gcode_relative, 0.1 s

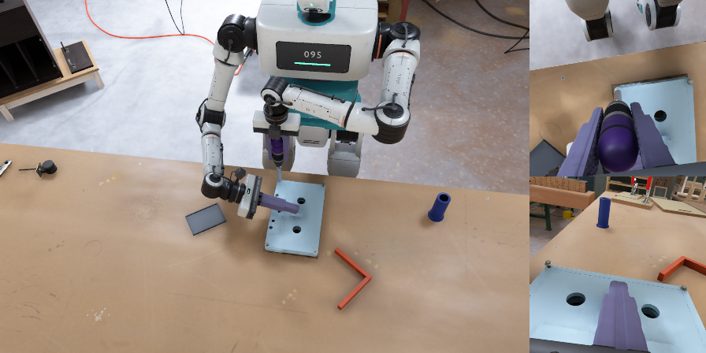R 419 -18 66, -1 95 -32, 100 1 1, 0. L 294 -82 163, 1 0 -100, 2 100 0, 35. Base. Camera 1151 72 1210, -59 -14 -80, -16 99 -5

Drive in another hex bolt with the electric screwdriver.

T1 G91 G1 X0.0 Y0.0 Z0.0 A0.0 B0.0 C0.0 S0.2
T2 G91 G1 X0.0 Y0.0 Z0.0 A0.0 B0.0 C0.0 S24.5
